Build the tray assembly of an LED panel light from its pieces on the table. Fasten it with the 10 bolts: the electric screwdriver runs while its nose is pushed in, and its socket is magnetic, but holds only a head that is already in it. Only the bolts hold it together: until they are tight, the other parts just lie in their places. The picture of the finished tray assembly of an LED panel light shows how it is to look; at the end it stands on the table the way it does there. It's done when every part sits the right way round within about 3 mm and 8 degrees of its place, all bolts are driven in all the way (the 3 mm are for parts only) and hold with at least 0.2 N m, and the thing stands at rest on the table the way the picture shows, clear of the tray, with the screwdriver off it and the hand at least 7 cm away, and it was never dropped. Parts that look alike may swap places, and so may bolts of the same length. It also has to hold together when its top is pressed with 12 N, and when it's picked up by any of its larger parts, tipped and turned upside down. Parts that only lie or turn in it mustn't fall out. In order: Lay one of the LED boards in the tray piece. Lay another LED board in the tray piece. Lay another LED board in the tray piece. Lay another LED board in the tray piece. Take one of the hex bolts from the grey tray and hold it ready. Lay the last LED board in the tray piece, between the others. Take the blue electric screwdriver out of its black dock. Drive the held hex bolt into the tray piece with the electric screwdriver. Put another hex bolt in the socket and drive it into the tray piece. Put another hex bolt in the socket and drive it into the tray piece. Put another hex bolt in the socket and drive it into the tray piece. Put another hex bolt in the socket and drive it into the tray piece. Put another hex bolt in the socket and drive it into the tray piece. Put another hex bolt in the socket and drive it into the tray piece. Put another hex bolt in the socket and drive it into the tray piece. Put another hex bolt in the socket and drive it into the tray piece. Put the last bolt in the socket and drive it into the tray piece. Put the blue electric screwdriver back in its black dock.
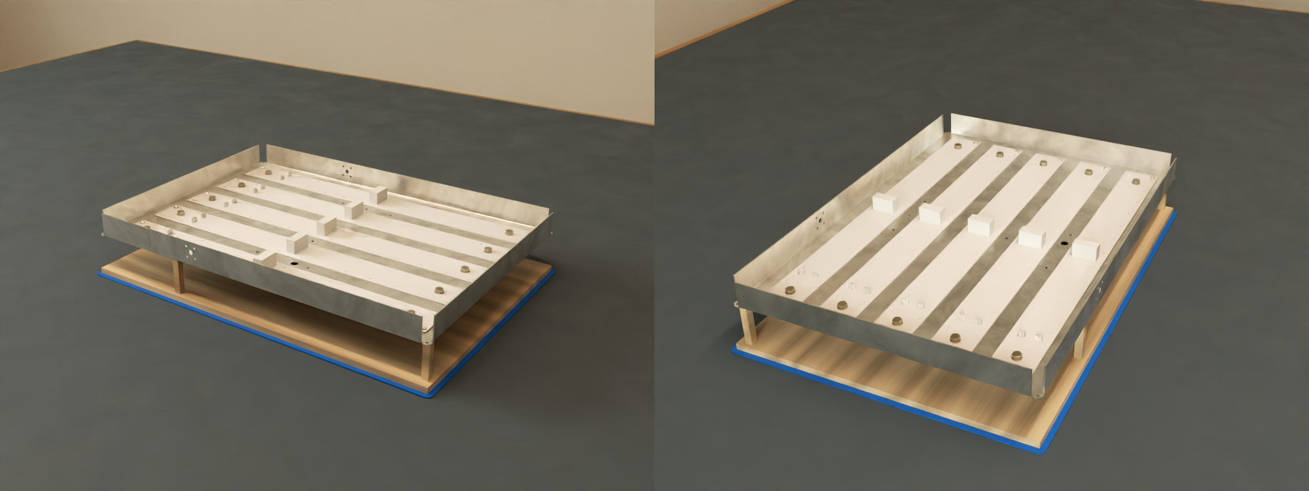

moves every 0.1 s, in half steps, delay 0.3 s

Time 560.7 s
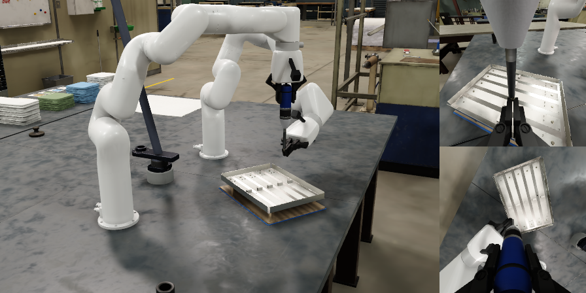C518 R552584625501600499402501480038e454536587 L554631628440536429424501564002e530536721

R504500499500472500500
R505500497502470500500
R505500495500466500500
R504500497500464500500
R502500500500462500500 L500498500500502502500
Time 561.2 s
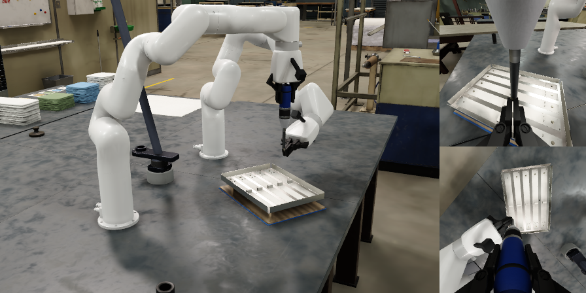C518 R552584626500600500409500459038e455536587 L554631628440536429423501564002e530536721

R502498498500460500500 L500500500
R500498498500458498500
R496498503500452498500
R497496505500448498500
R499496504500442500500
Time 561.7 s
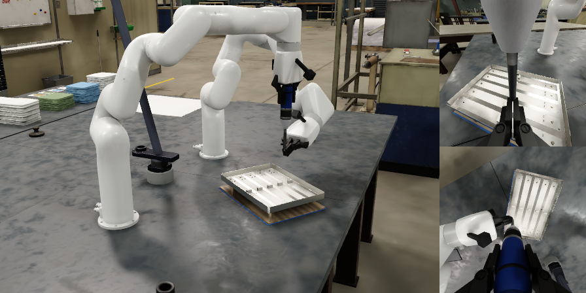C518 R553584625500600500428500430038e455536586 L554631628440536429424500565002e530537721

R501496504500434500500
R502496502502428500500
R502496502502424500500
R502496500502422500500
R500496500502420500500
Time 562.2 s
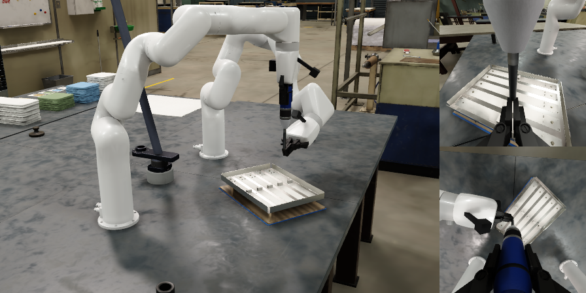C518 R552584626500600499474499404038e455536585 L554631628439536429424500565002e530537721

R502498500502422500500
R502498500502430500500
R502498500502444500500
R500498498502464498500
R500498500502500498500
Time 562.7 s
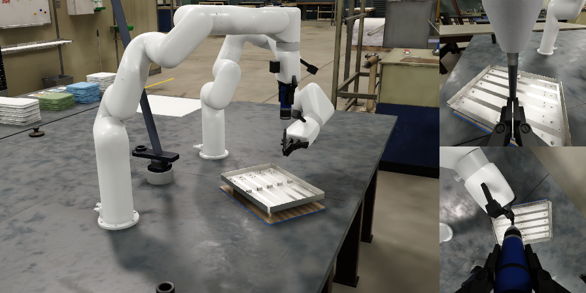C518 R553584625500600500541500409038e456536584 L554631628440536429424500565002e530537721

R500498500500524498500
R502498500500522500500
hold
hold
hold
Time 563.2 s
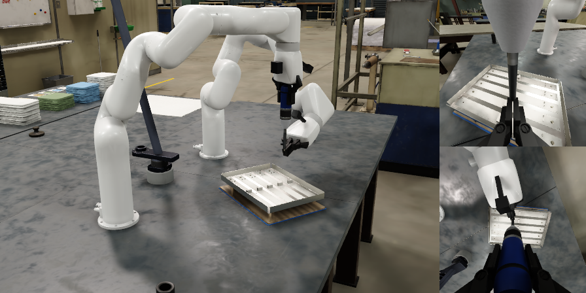C518 R553584625500600500551500414038e456536584 L554631628439536429424500565002e531537721

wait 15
L500500500500500500514
L500500500500500500505
hold
hold
R500492500500502500500 L503500504
R500486498500504500500 L508502509
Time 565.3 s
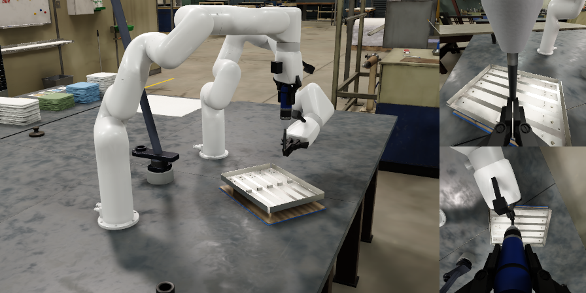C518 R553584625500600500550501413038e456536584 L554631628439536429424500565010e531537721

R504486491500508500500 L521502520502498498500
R516498470500520500500 L535500540503496495500
R530514449500534500500 L549496557507494493500
R537528431500546500500 L555496577516488489500
R538534427500552500500 L548492586527482480529
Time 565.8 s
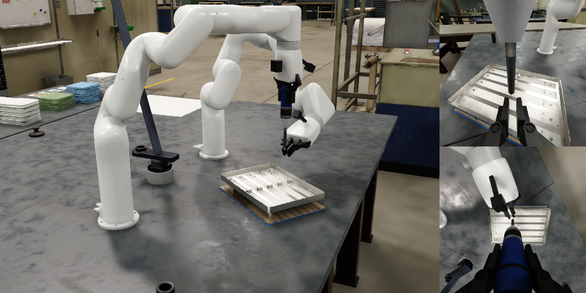C518 R553582624500600500546500411038e457537583 L557631631440537429424500564011e530536722

R537536429500554500500 L537486590536476474500
R540540424500556500500 L527482592545472472500
R538536425500552498500 L525484593550470473500
R538536427500550498500 L525484593550470475500
R533548434500544500500 L526482595552470477500
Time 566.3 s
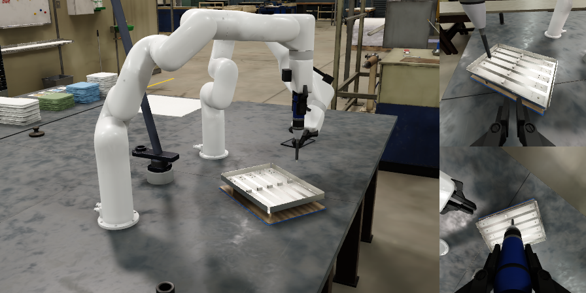C518 R563591606500600500503500400038e461539580 L568629652459561432414501552014e508527718

R526556450500536500500 L524478595555468480500
R515552474 L519480594556468484500
R505538497 L517480592554470487500e438516456
R502526502498500500500 L513480585553474491500
R500518502 L511482575548476494500
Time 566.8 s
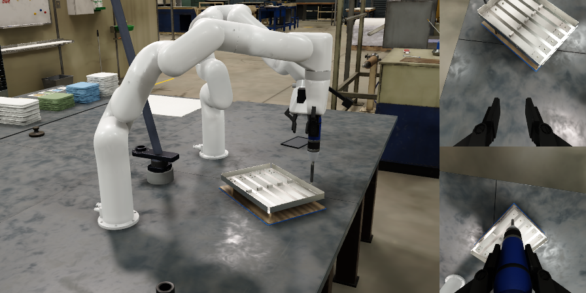C518 R571604590500600500464500407038e466542577 L575624677490592461403500525040e481526707

L509486553534482497500
L508492531520490498500
L505496513510496500500
hold
L500500500502500500500
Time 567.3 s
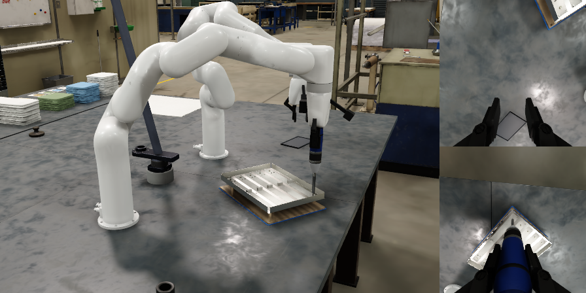C518 R572610590500600500464500407038e466543578 L578619696500600496400501505040e475528699

hold
hold
hold
hold
hold
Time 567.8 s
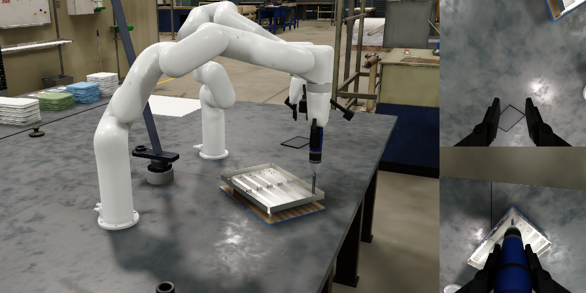C518 R572610590500600500464500407038e466543578 L578619697501600500400501504040e475529699

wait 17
R500498500
R500500500
R502502500
R502502500
R502502498
R500500498
R498502498
R498502500
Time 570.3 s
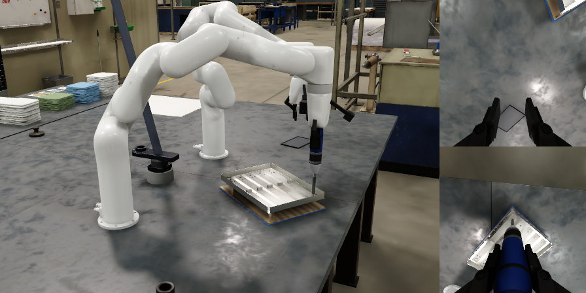C518 R572611590500600500464500407038e466543578 L578619697501600500400501504040e475529699

R500502500
hold
hold
hold
hold
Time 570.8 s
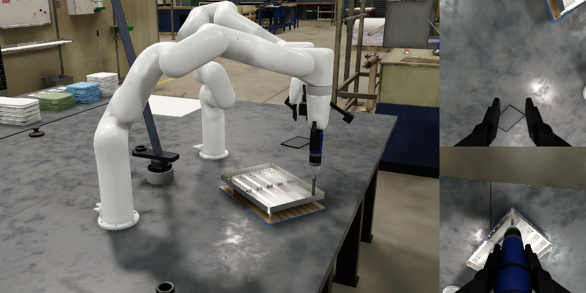C518 R572612590500600500464500407038e466543578 L578619697501600500400501504040e475529699

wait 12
R500498500
R500500500
R498502500
R498504500
R498506498
R500508498
hold
hold
hold
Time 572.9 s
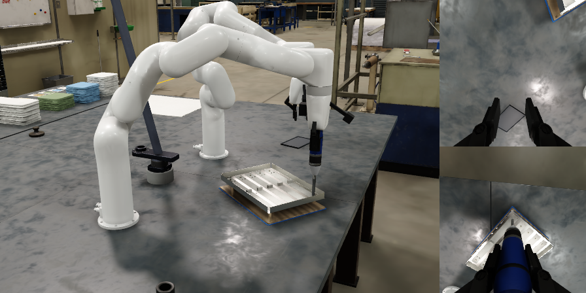C518 R572612590500600500464500407038e466542578 L578619697501600500400501504040e475529699

R500508498
hold
R500508500
R500508500
hold
R500510500
hold
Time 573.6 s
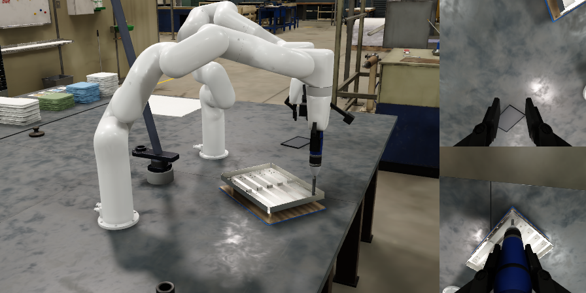C518 R572613590500600500464500407038e466543578 L578619697501600500400501504040e475529699

hold
hold
R498508500
hold
hold
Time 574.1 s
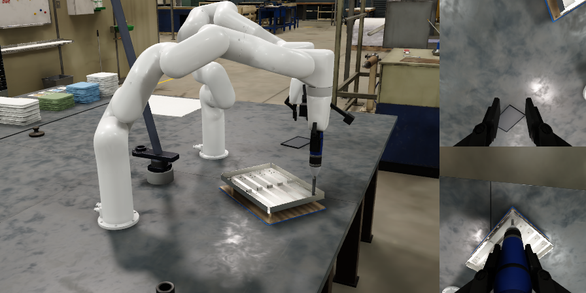C518 R572613590500600500464500407038e467543578 L578619697501600500400501504040e475529699

R498508498
R498510498
hold
R498510500
R498510500
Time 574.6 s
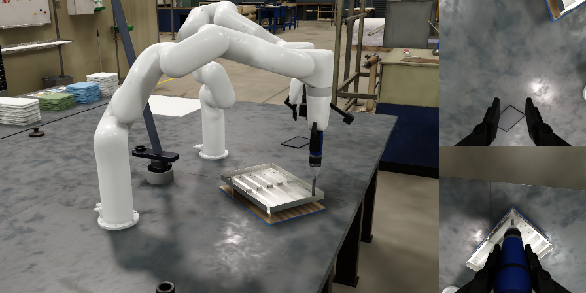C518 R572613590500600500464500407038e466542578 L578619697501600500400501504040e475529699

hold
R500510498
hold
R498510498
hold
